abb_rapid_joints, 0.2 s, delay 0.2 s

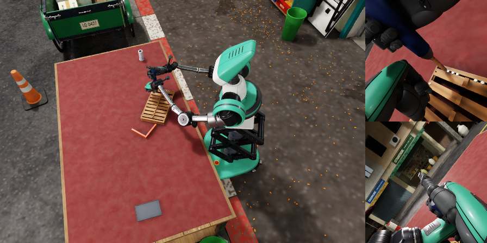R joints 40 27 -18 90 99 -31 32, 657 -90 220, 13 99 6, 99 -13 3, 0, tips 67 94 80, 21 46 83, 5 41 79, -12 38 73, -29 45 76. L joints 71 0 -48 62 38 -68 6, 653 -85 63, 0 0 -100, -79 61 0, 0, tips 21 -44 81, 17 -48 125, 7 -43 74, -10 -40 66, -22 -39 59. Torso joints 176. Base. Camera 129 1146 1579, 13 -55 -83, -98 -21 -2
T_ROB_R: MoveAbsJ [40.4,27.2,-18.4,90.2,98.7,-31.2,32.0], vmax, fine, tool0;
T_ROB_R: g_MoveTo 0.0;
T_ROB_R: Set_thumb [66.8,94.4,79.7];
T_ROB_R: Set_index [21.4,46.2,82.5];
T_ROB_R: Set_middle [4.6,41.4,79.4];
T_ROB_R: Set_ring [-11.5,37.7,72.8];
T_ROB_R: Set_little [-28.7,45.2,75.7];
T_ROB_L: MoveAbsJ [71.1,-0.2,-48.2,62.1,37.7,-68.3,5.8], vmax, fine, tool0;
T_ROB_L: g_MoveTo 0.0;
T_ROB_L: Set_thumb [20.5,-44.2,80.5];
T_ROB_L: Set_index [17.2,-47.9,124.6];
T_ROB_L: Set_middle [6.7,-43.2,74.2];
T_ROB_L: Set_ring [-10.0,-40.0,66.0];
T_ROB_L: Set_little [-22.1,-39.1,59.3];
Set_torso [176.0];
Set_base [0.0,0.0,0.0];

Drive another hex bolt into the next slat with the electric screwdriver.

T_ROB_R: MoveAbsJ [40.4,27.1,-18.5,89.9,98.8,-31.3,31.6], vmax, fine, tool0;
T_ROB_R: Set_thumb [64.6,96.0,80.0];
T_ROB_R: Set_index [21.5,45.8,77.7];
T_ROB_R: Set_middle [4.7,42.9,74.1];
T_ROB_R: Set_ring [-11.5,38.4,69.4];
T_ROB_R: Set_little [-28.7,45.0,74.5];
T_ROB_L: MoveAbsJ [71.2,-0.3,-48.2,61.9,37.7,-68.3,5.8], vmax, fine, tool0;
T_ROB_L: g_MoveTo 0.2;
T_ROB_L: Set_thumb [20.5,-44.3,80.3];
T_ROB_L: Set_index [17.0,-48.6,124.7];
T_ROB_L: Set_middle [6.7,-43.2,74.3];
T_ROB_L: Set_ring [-10.0,-40.0,66.1];
T_ROB_L: Set_little [-21.6,-39.1,59.6];
Set_base [0.0,0.1,0.0];
